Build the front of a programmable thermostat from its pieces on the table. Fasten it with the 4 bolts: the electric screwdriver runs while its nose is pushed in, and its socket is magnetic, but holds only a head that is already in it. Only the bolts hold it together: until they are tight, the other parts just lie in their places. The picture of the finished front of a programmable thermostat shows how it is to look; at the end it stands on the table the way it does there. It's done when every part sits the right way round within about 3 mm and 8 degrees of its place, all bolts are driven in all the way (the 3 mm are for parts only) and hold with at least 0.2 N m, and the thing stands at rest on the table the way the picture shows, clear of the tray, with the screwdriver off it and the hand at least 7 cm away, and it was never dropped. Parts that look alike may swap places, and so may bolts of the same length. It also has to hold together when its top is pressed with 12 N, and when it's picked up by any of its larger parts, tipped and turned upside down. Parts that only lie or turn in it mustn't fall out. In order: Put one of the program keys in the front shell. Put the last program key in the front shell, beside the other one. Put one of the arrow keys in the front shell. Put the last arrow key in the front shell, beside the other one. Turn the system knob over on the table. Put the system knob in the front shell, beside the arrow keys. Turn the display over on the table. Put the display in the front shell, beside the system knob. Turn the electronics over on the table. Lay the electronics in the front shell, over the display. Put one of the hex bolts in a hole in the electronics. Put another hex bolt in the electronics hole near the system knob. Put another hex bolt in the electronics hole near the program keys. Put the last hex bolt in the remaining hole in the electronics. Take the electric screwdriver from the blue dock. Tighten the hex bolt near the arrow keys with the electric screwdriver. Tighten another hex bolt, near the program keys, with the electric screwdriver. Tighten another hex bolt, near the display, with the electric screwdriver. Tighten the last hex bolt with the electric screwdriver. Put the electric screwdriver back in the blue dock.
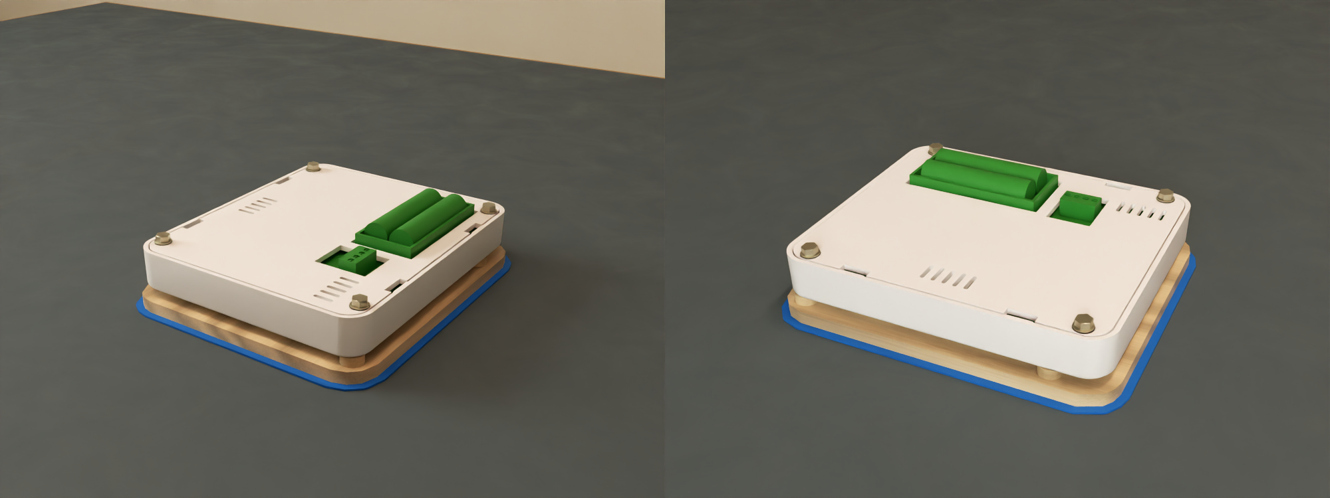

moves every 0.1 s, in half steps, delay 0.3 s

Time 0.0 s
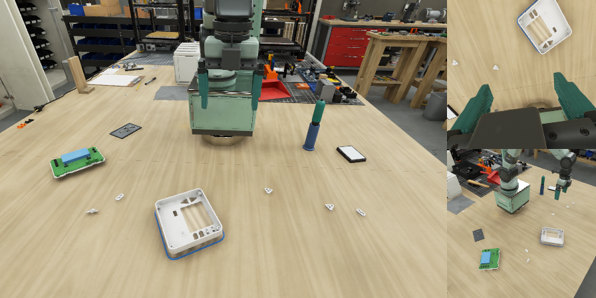C534 R504551366500600500400500502094e497453437

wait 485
R493496497500504500500
R482492491500512500500
R463506483500526500500
R445534476500538500460
R430556472500546500460
R420566475500554500460
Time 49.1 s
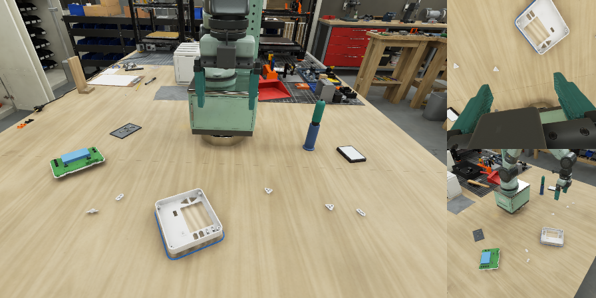C534 R502550364500600500400500509094e497454437

R418568481500556500460
R419568486500554500460
R413568490499554502461
R411566493499554502500
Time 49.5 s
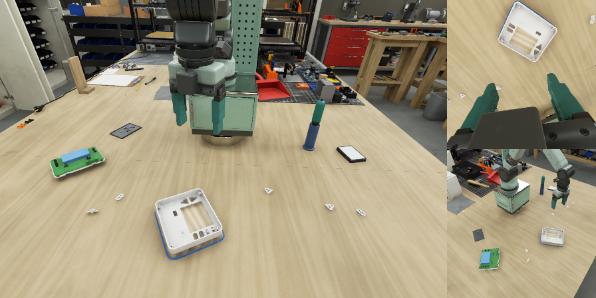C534 R486562359501600501410500543068e494458428

R409564499500554500500
R413564503500554500500
R411568508499554502500
R415566514499552502500
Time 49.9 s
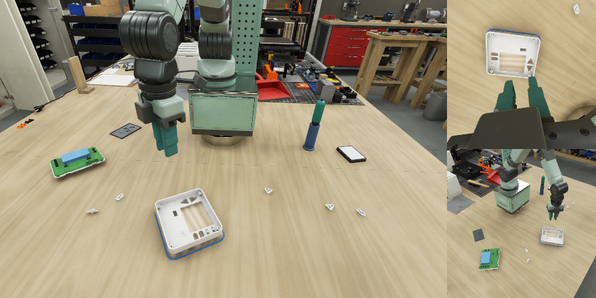C534 R468576357500600501434500575022e489465418

R413568520500554500500
R416568525500554500500
R419570530499552502500
R420570536499552502500
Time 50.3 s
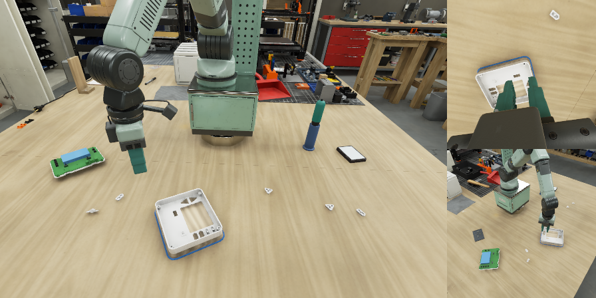C534 R449590359500600500468500595022e481473410

R426570541500552500500
R427570547500552500500
R437574544500544500500
R455576533499532502500
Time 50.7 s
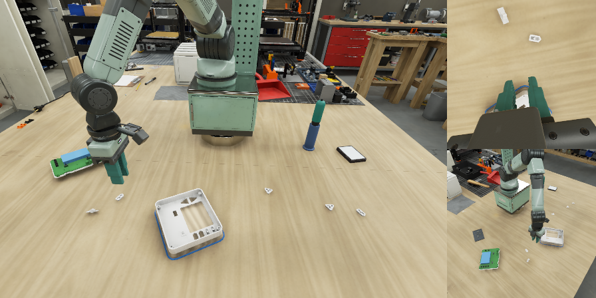C534 R432605366500600500507500600022e471483404

R477570520499518502500
R492554507
R500532500500502500500
R502514501
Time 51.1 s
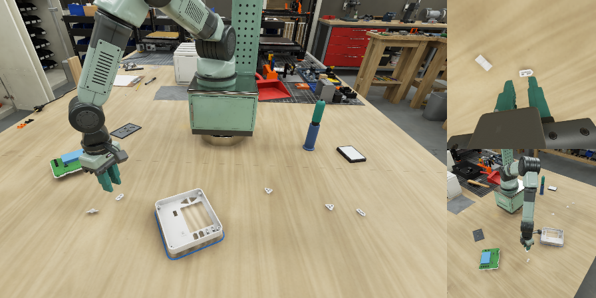C534 R421621374500600500535499594022e460494400

hold
hold
hold
hold
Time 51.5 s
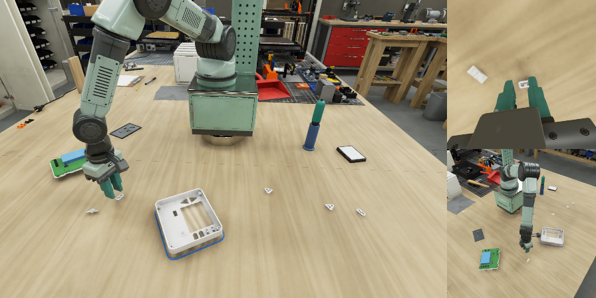C534 R421627375500600500537500593022e457499399

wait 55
R500502500500500500494
R499512504
R499522507498502499494
R499522507498502499496
R500516503
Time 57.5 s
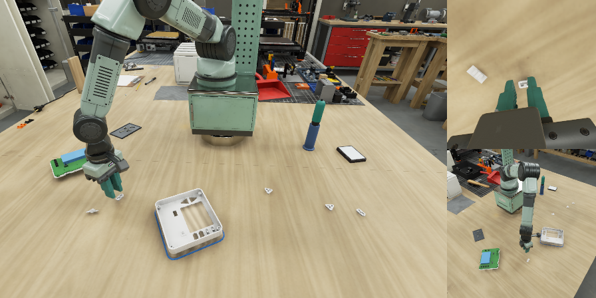C534 R421627375500600500537500593016e457499399

R500510500
hold
hold
R500500500500500500496
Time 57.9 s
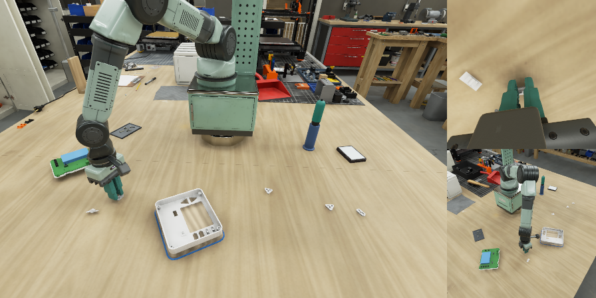C534 R421631376501600500538500593012e454502399

hold
R500500500500500500497
hold
hold
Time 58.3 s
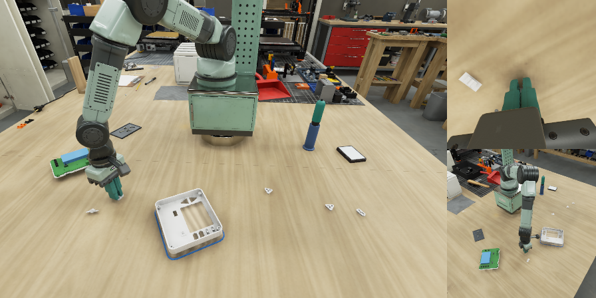C534 R421632376501600500538500593006e454502399

hold
R499496502
R499486502502500501504
R498476499
R501472498500500500500
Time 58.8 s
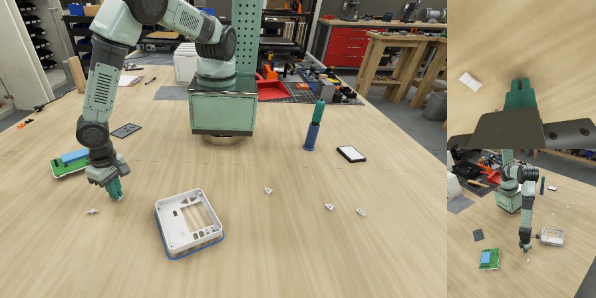C534 R421632376501600500538500593003e454502399

R503478500
R500486500
R500496500
hold
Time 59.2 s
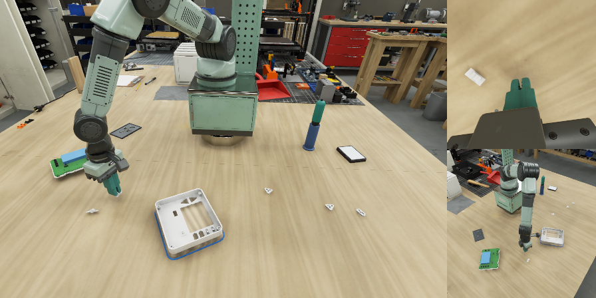C534 R420627376501600500538500593003e456499399

hold
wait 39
R504490498
R508470496500498500500
R524460486500490500500
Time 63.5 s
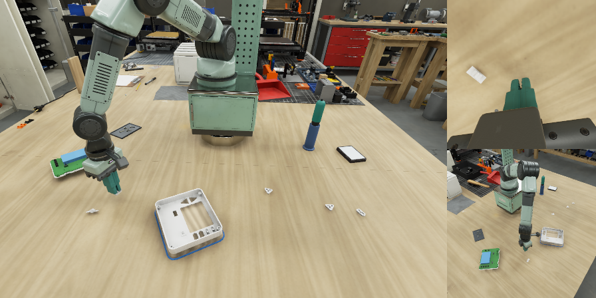C534 R420626376501600500538500593003e456498400

R547458473500482500500
R574468459500474500500
R589484453500468500500
R598494448500464500500
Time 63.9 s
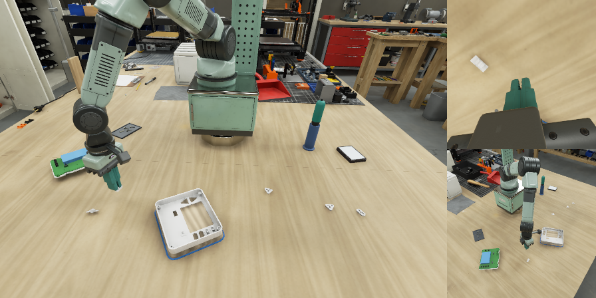C534 R424620374501600500533500594003e459494401

R597498449500464500500
R597498449500464500500
R597502452500464500500
R598502451500464500500
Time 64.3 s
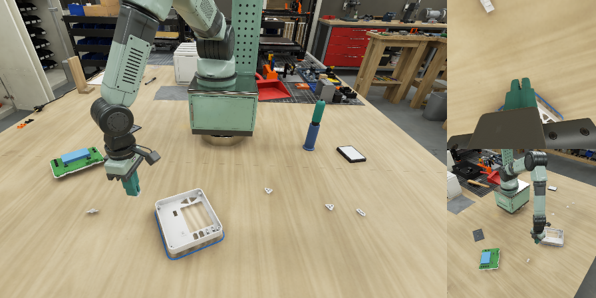C534 R443616364500600500510500600003e472490398

R597500449500464500500
R598500448500464500500
R595502448500466500500
R583510454500470500500
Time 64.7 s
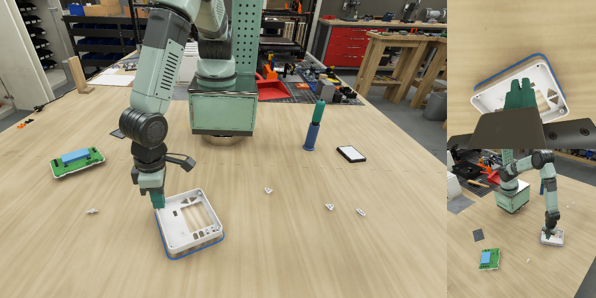C534 R463616353500600500484500599003e484491395

R568524463498474499500
R550536473498482499500
R521540486500492500500
R504532495
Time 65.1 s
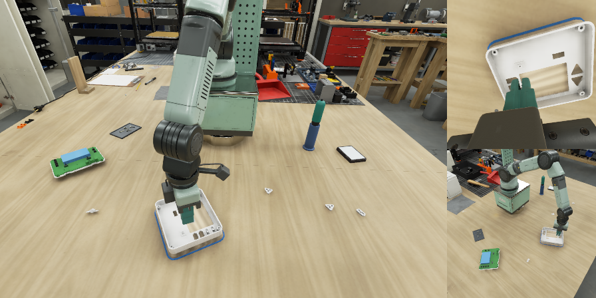C534 R482618343500600500461500592003e496495393

hold
R500504500
hold
R500500500
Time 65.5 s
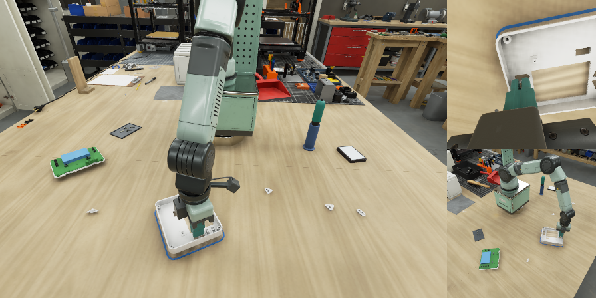C534 R487625341500600500455500589003e499502389

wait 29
R500504500
R502510501
R502512501
R500510500
R497508500
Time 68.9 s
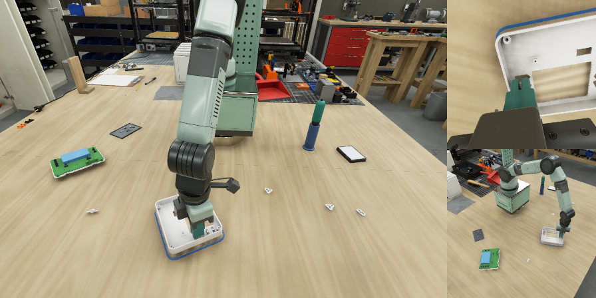C534 R487625341500600500455500589003e499502389

R496506499
hold
R500502500
R502502501
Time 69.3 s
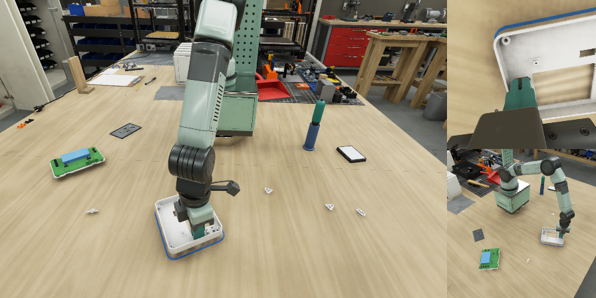C534 R487628341500600500455500589003e499504388

hold
R502504501
R500506500
R500508500
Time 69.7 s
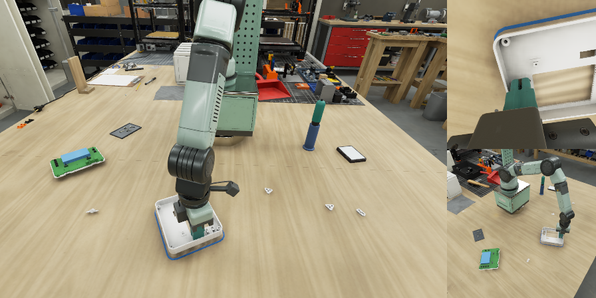C534 R487628341500600500455500589003e499504388

hold
R500510500
hold
hold
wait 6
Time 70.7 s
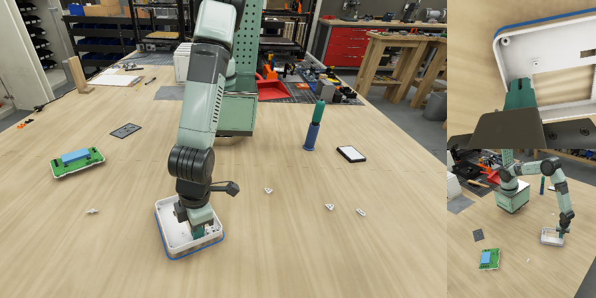C534 R487628341501600500455500589003e498504388

R500498500
R500494500
R500492500
R502496501
hold
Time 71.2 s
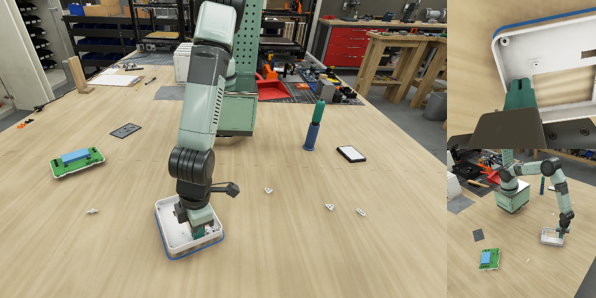C534 R487629341500600500455500589003e499504388

R502504501
hold
R500506500
R502506501
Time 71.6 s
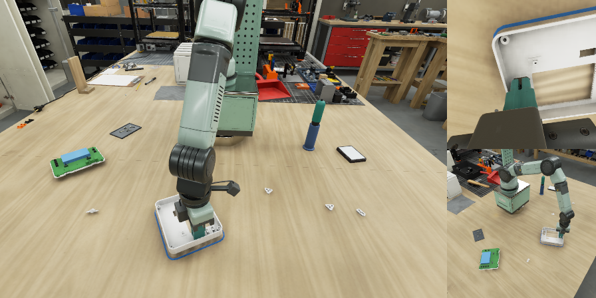C534 R487628341500600500455500589003e499504388

hold
hold
hold
hold
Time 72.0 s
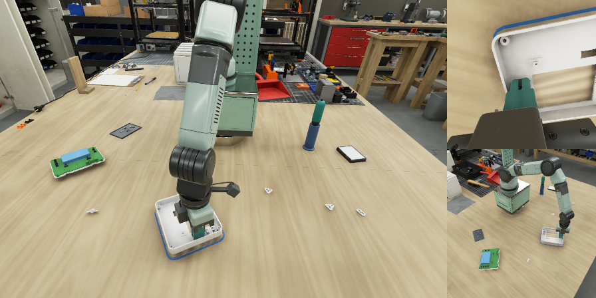C534 R487629341500600500455500589003e499504388

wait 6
R502502501501500498514
R502500501501500498506
hold
R500500500
hold
hold
hold
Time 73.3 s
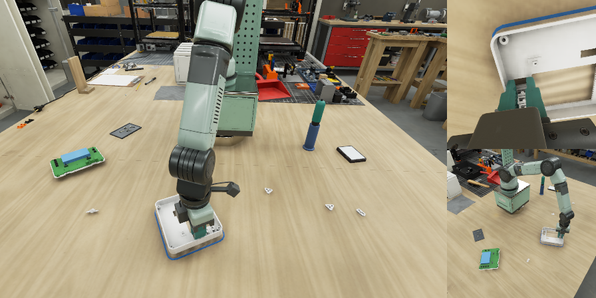C534 R487629341501600500455500589016e499504388

hold
hold
hold
hold
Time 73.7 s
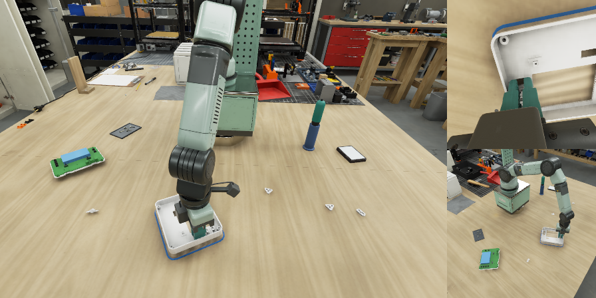C534 R487629341501600501455500589009e498504388

hold
hold
hold
hold
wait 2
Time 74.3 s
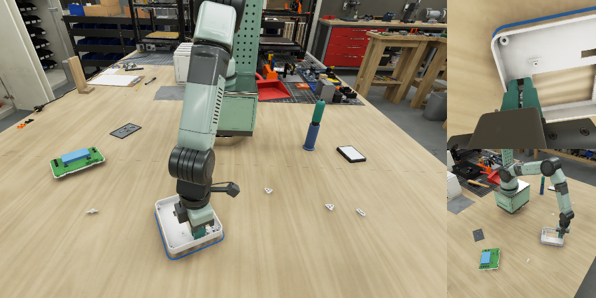C534 R487629341501600500455500589009e498504388

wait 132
R500484500
R503462500500498500500
R517446495500488500500
R537446492500476500513
R567462487500458500500
R592486484500444500500
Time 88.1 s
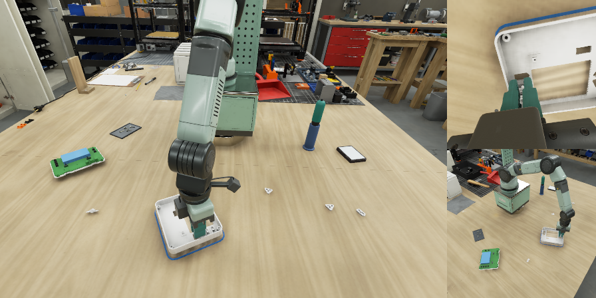C534 R487624341501600500454500589009e499502389

R607498485501436498500
R611500489501434498500
R612500495501436498500
R615500500500434500500
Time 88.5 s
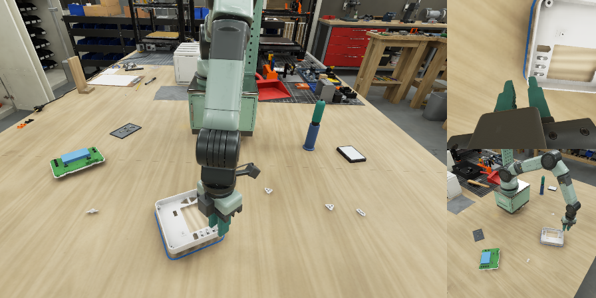C534 R503617338501600500427500569022e505497392

R607500504500436500500
R607502507500436497500
R604502511500438497500
R602502517498438499500
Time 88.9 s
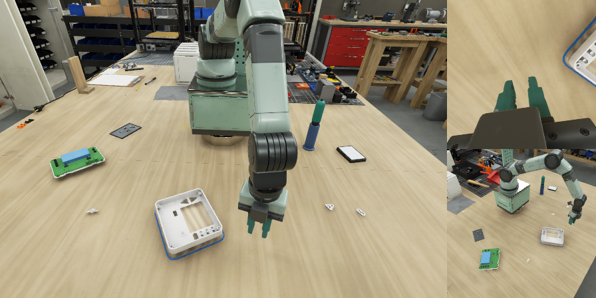C534 R526617337501600502404500527022e514500393

R603500521500438500500
R602500526500438500500
R606500531498436499500
R599498536498438499500
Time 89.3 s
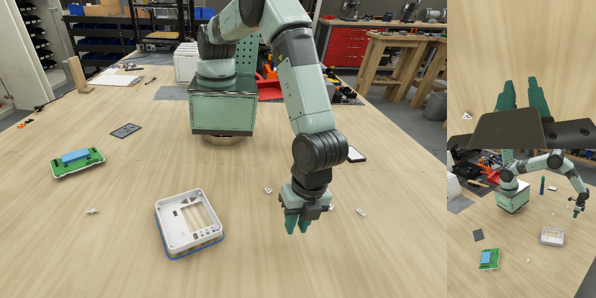C534 R548617340501600501402501481022e523503394

R598498537500440500500
R604500540500438500500
R600502544500438500500
R597502549498438499500
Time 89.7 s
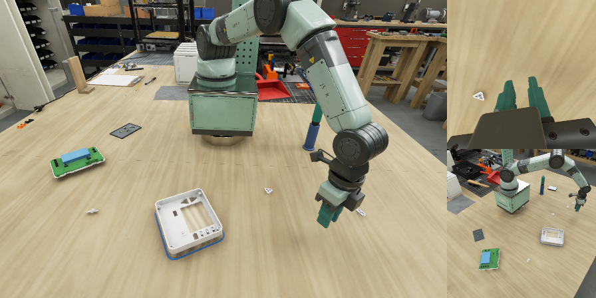C534 R570617347501600502421502439022e532506397

R591502550498440499500
R590502554498442499500
R578518550500450500500
R554538535499464502500
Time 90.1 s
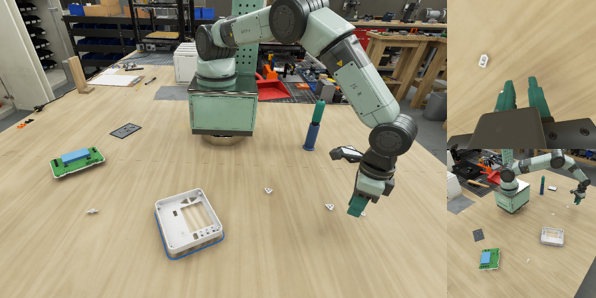C534 R591617356500600501456501410022e542510401

R529548521500480500500
R512544510498492499500
R502526501
R500512500
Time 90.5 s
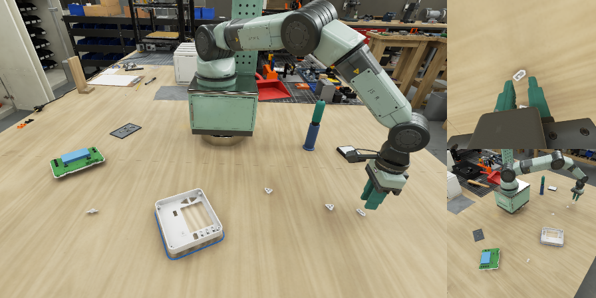C534 R605623366499600501487501401022e550517405

hold
hold
hold
hold
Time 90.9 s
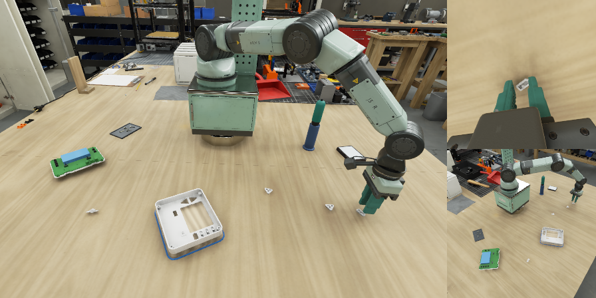C534 R606627366500600500489500401022e552522405

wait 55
R500504500500498500494
R500514500
R500522500500498500500
R500520500500498500494
R500514500500498500496
hold
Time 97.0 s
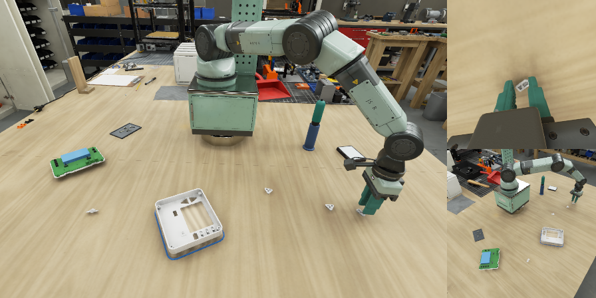C534 R606629366500600500489500401020e552523405

hold
R500502500500502500496
hold
R502502501500500500497
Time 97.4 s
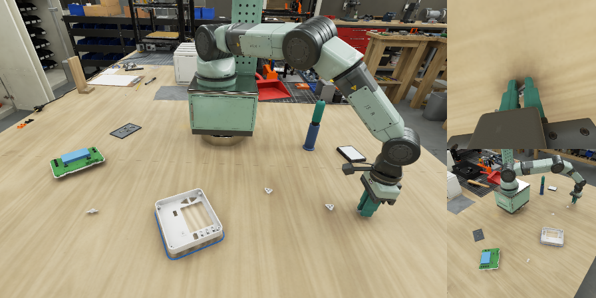C534 R606632366500600500490500400012e553525405

hold
R499502502
R499492502
R499480502
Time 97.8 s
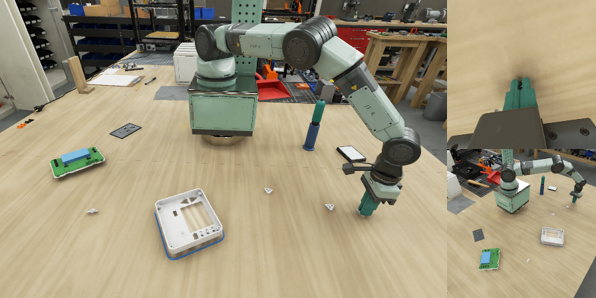C534 R606631366500600500490500401004e553525405

R500472500500500500504
R500472500
R500482500
hold
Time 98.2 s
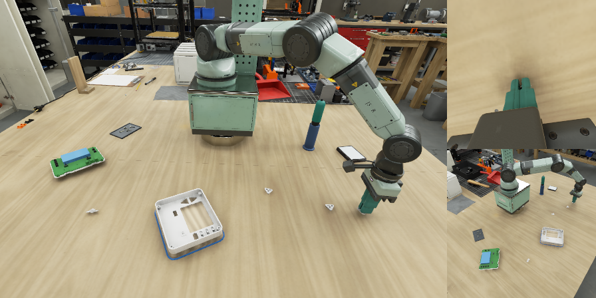C534 R606629366500600500490500401003e552523405

hold
hold
hold
hold
hold
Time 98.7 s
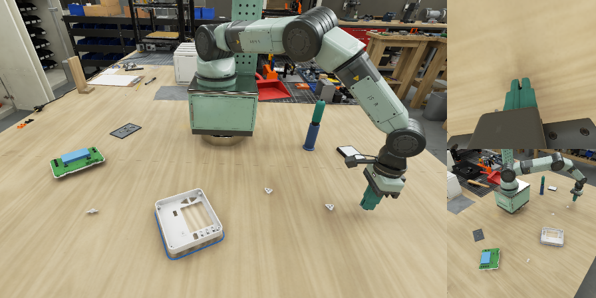C534 R606626366500600500490500401003e552520405

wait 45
R498494499
R497476498500502500500
R492460494500508500500
R473456479500524500500
R450460463503542500500
R429478451503556500500
R414494444502568501500
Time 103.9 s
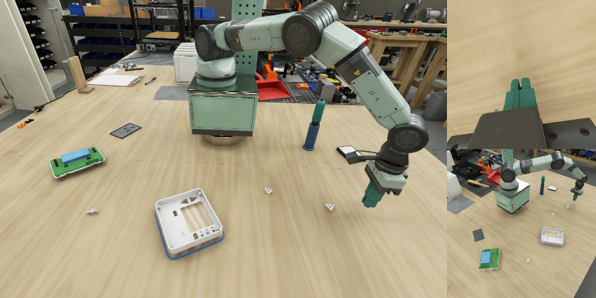C534 R605621366500600500488500401003e551517405

R405500442500572500500
R402498447500574500500
R401498454502572501500
R400502458502572501500
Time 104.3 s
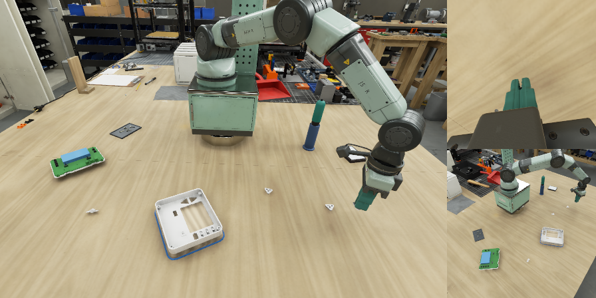C534 R592616356500600501451501413003e544511402

R398504462500572500500
R397502466500572500500
R391500469502572501500
R392498472502572501500
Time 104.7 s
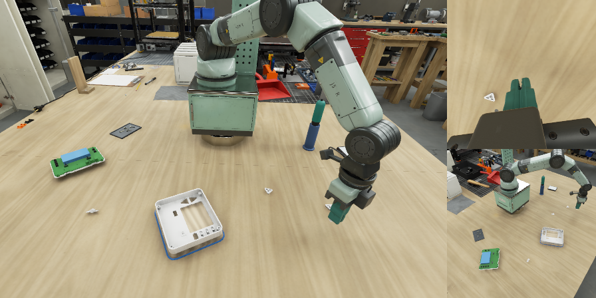C534 R570616346500600502413501451003e534507397

R388498477499574502500
R390498484499574502500
R393498489500574500500
R393498489502574501500
